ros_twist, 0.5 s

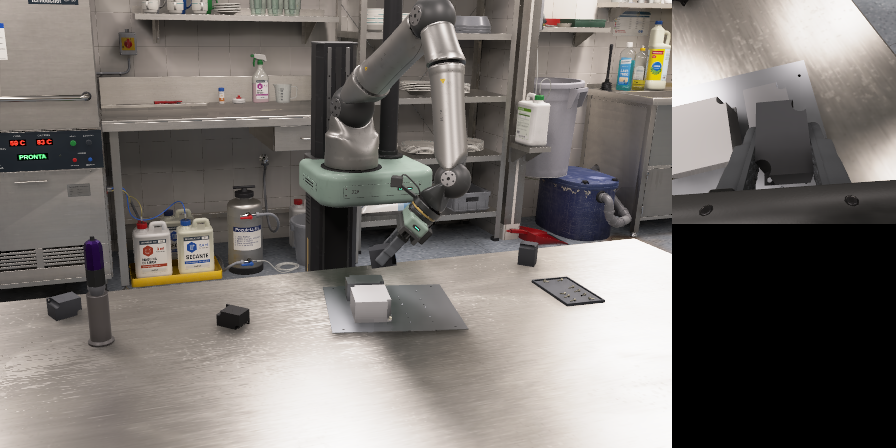R 445 -69 99, -23 -59 -77, -93 36 0, 37. Base. Camera 1760 -615 595, -91 30 -29, 31 95 2

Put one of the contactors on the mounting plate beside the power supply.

twist: {linear: {x: 0.028, y: 0.103, z: -0.061}, angular: {x: -0.32, y: 0.09, z: 0.28}}
gripper: {position: 0.027}
cmd_vel: {linear: {x: 0.000, y: 0.000}, angular: {z: 0.000}}
